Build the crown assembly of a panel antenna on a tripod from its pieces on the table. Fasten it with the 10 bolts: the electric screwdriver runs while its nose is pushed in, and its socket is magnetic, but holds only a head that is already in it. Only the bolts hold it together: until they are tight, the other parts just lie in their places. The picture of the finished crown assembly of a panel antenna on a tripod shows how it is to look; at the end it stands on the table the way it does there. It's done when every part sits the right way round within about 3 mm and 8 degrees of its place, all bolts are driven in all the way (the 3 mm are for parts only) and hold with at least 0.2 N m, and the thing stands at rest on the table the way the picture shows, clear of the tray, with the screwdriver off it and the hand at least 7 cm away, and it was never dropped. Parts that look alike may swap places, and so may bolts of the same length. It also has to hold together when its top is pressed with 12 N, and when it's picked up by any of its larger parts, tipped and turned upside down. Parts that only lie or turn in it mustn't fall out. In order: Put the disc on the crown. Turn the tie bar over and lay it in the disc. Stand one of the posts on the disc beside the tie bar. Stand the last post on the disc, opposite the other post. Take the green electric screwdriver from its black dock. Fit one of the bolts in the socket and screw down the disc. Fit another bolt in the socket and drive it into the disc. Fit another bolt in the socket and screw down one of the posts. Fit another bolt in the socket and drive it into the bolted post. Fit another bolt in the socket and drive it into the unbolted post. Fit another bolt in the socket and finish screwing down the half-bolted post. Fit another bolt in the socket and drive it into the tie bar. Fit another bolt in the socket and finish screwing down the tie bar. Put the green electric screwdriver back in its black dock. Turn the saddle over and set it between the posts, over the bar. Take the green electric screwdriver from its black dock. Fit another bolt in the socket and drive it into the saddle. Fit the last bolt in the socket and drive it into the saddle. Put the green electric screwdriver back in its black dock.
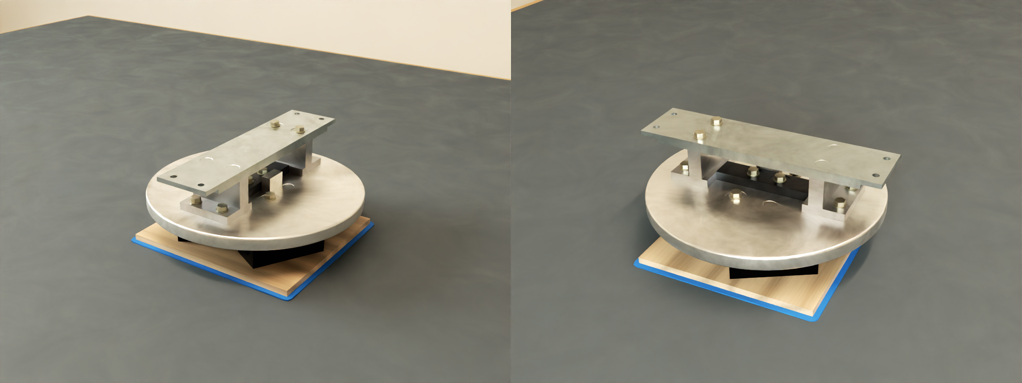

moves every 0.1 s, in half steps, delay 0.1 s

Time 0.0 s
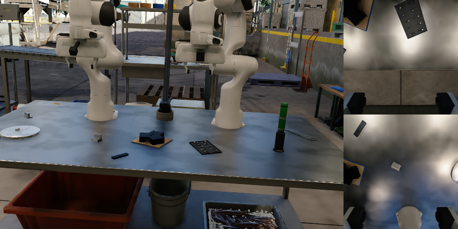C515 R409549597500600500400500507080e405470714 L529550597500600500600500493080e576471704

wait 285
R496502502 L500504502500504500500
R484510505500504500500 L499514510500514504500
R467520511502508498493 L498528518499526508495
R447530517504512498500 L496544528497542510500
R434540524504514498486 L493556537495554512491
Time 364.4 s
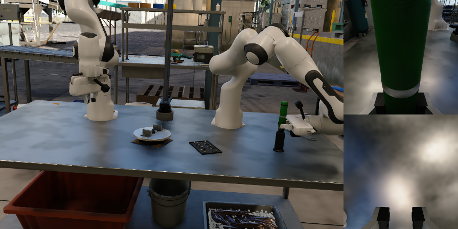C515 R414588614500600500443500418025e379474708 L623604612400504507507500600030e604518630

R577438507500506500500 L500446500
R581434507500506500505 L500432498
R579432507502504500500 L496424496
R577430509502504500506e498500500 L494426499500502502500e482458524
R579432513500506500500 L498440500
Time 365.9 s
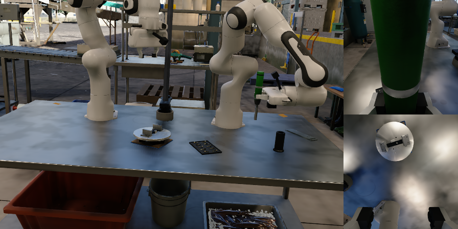C515 R476537623500600500431500428062e391472707 L591573614400503508508500600030e584485655

R510522501500500500500 L399498513
R500520500 L399500511
R500508500 L398500509
L396502505
L396502505
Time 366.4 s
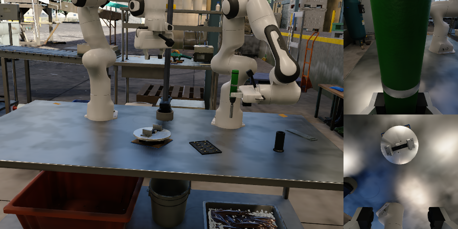C515 R481539623500600500430500428062e395471706 L564573617400502508508500600030e584476673

L398500505
L400498505
L400498503
L402498504
L400498507
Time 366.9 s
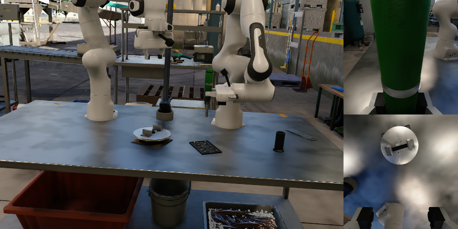C515 R481539623500600500430500428062e395471706 L536573619400503508508500600030e586473682

L398498509
L396498507
L398498505
L398500507
L396502507
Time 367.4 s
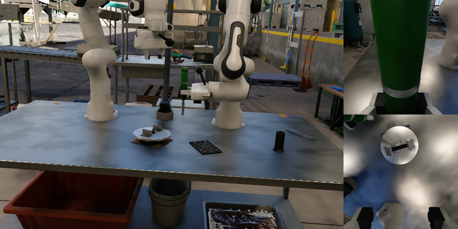C515 R481539623500600500430500428062e395471706 L509573621400503508508500600030e579473683

L394500507
L398500507
L412502506
L434508502e452510500
L460512499
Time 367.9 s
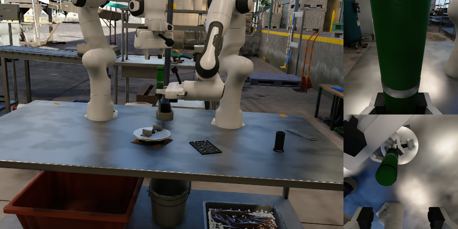C515 R481539623500600500430500428062e395471706 L483574624400503508508500600030e567475681

L480516500
hold
L498502498
L500500498
hold
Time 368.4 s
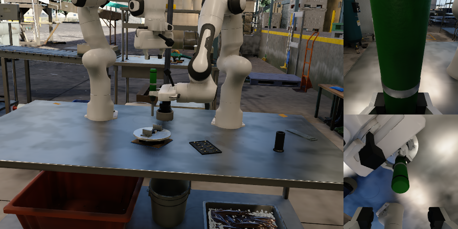C515 R481539623500600500430500428062e395471706 L477576624400503508508500600030e560476681

hold
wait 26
R500504500500500500495
R500516500
R498534500500500500490
R498554500
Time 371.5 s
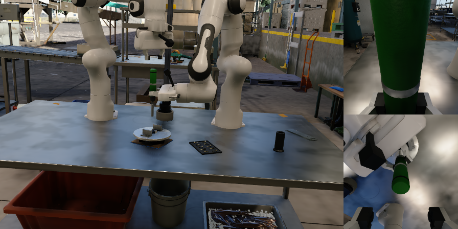C515 R481541623500600500430500428058e395471706 L477576624400503507507500600030e560476681

R500566498
R502562498
R500548498
R498534500
R498526502
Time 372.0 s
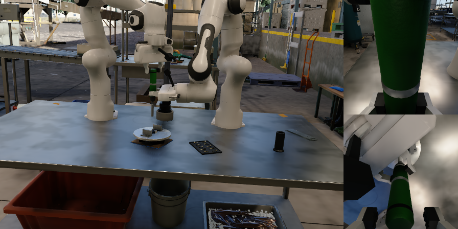C515 R481555623500600500430500428052e399471705 L477576624400503507507500600030e560476681

R498516502
R500506500
hold
hold
R500500500500500500460
R500500500500500500460
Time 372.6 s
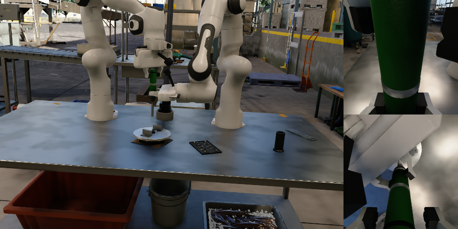C515 R480559623500600500430500428052e400471705 L477576624400503507507500600030e560476681

R500500500500500500460
R500500500500500500460
R500500500500500500470
hold
hold
hold
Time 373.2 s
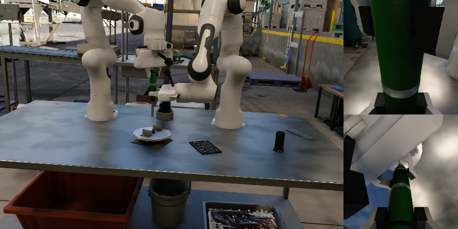C515 R481559623500600500430500428030e400471705 L477576624400503508508500600030e560476681

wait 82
L500500500500500500526
R498494498
R500488500
R498472500 L506500499
R494460499 L516498499
R473458488 L530498497
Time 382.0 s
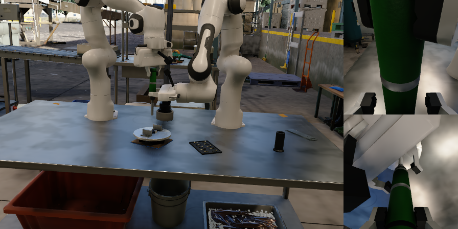C515 R480557623500600500430500428030e399471705 L478576624400503508508500600056e560476681

R446468479e462504505 L544500498498500498496
R421484465 L560508495491502491500
R410498460 L575518487480506478489
R404510460 L581532481471514464500
R404512460 L582544479462520453482
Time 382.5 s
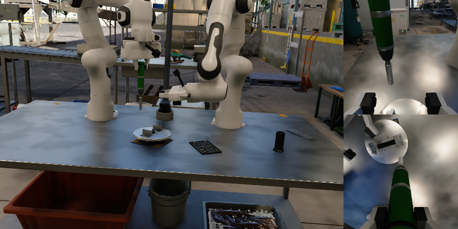C515 R465551617500600500431501428030e390472707 L491578622401511508509506599056e569474681

R406514460e474504502 L580550475457526449500
R410512460 L578550471457532447493
R410510460 L574552474461538447500
R406510458 L572552476463542449493
R406512456500502502500 L570554476470546450500
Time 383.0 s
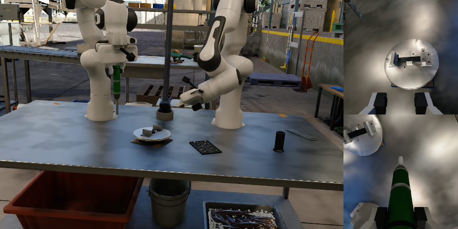C515 R440554606501600501431501428030e384473708 L512591616419556519542530586031e575473682

R410514456e501500488 L568556474474550452493
R420514459 L570554474478554454500
R428510462 L572552474484556455495
R447506472 L570546472489554461500e440524475
R462504483 L562542477495550464500
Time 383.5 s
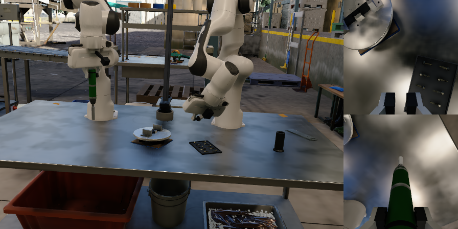C515 R418558595500600501430501428030e385473705 L531604610462587531585520549012e565476677

R479502492 L549532484498540472500
R488500497 L533524491500528480500
L518514496501516488500
L506506497499506494503
hold
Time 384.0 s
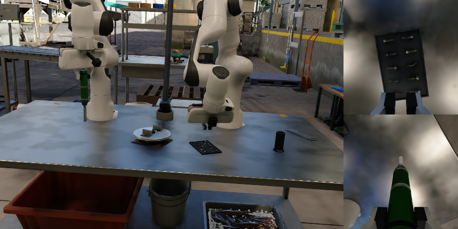C515 R412559593500600501430500429030e386473705 L542612606492593537598501519012e554481673

L500500500
L500500500500500500495
hold
hold
hold
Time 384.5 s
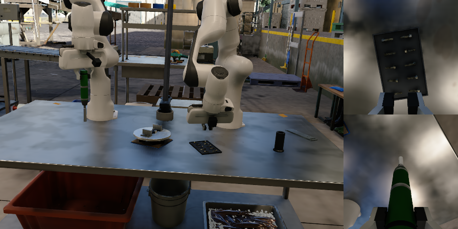C515 R412559593500600501430500429030e386473705 L542612606493593537598500518011e554481673

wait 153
L500502502496508502500
L503504506492518505500
L503508506489534509500
L505510508485546511500
L503514508481558514500
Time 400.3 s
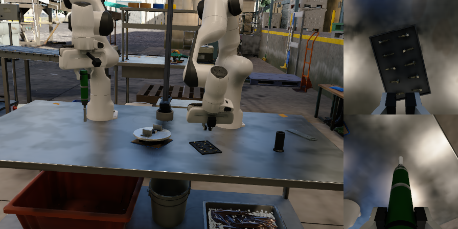C515 R412559593500600501430500429030e386473705 L543613607494594533600504505010e555480673

L501516510479566514500
L503518510477570510500
L503516508477570508500
L503520508478570506500
L503522508480570504500e488504501
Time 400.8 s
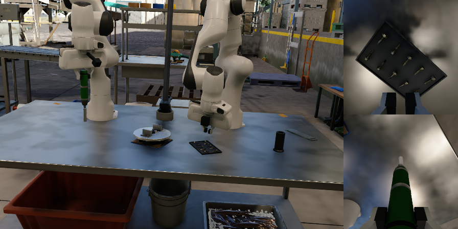C515 R412559593500600501430500429030e386473705 L543617609499599517583510445010e559479675

L501528508482564502500
L501532508486556499500
L505534506490536499500
L502530504496516498500
L502522502
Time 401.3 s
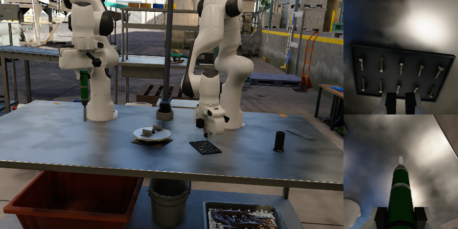C515 R412559593500600501430500429030e386473705 L544624611503600502543501410010e555481673

hold
L500502500
hold
hold
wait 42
L500504500
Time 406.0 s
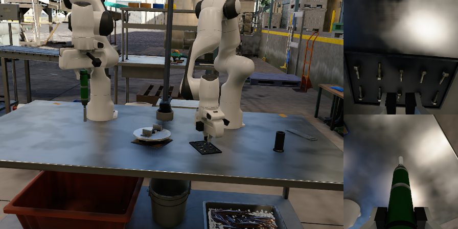C515 R412559593500600501430500429030e386473705 L544627611503600502542500409010e552483671

L502512500
L504518500
L502518502
L502512502
L500506500
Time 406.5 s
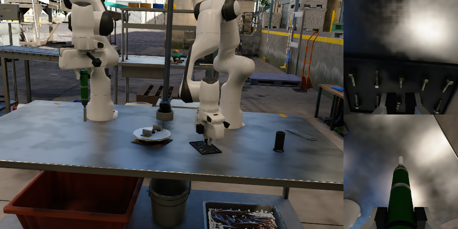C515 R412559593500600501430500429030e386473705 L544631611503600502542500409010e551484669

L500504498
L500504500
L500504502
L500504502
hold
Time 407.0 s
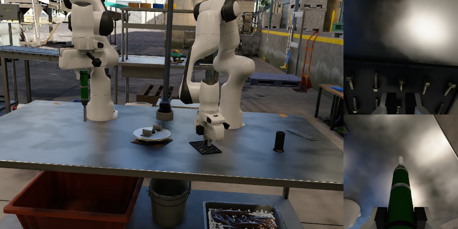C515 R412559593500600501430500429030e386473705 L544632611503600502542500409010e550485668

L502502498
L502502498
L500504498
hold
L500502500
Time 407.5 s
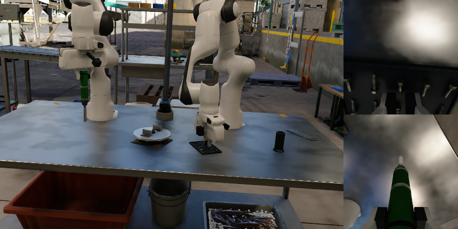C515 R412559593500600501430500429030e386473705 L545633611503600502542500409010e550486667

L500502500
L500504500
hold
L500502500
L500502500
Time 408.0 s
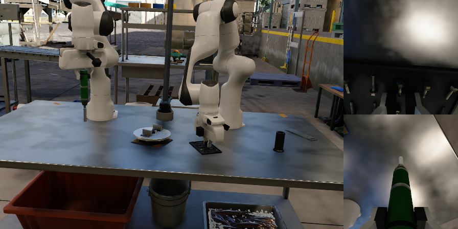C515 R412559593500600501430500429030e386473705 L545633611503600502542500409010e549486666

L502504500
L502504500
L500504500
hold
hold
